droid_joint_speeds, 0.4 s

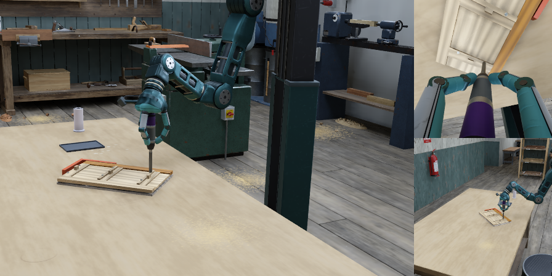R joints -31 14 110 18 -86 158, 425 250 132, 2 4 -100, -53 -85 -5, 23, tips 0 -20 151, 16 9 150, -17 10 150. Torso joints 687. Base. Camera 550 1946 593, -17 -95 -26, -99 17 3

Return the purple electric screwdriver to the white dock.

[0.00, 0.00, 0.00, 0.00, 0.00, 0.00, 0.95, 0.000, 0.000, 0.000, 0.000, 0.000, 0.000, 0.000, 0.000, 0.000, 0.000, 0.000, 0.000, 0.000]
